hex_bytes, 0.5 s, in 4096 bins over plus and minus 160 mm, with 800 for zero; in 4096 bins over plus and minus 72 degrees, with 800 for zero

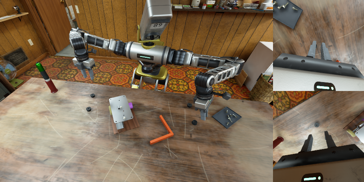R -298 462 630, 0 100 0, 94 0 -34, 41. L 343 535 385, 24 94 -23, -66 -1 -75, 18. Base. Camera 635, 0 68 73, 100 1 0

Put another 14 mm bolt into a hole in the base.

800800800800800800A1BAAD4E39BC9117013BED72800800800
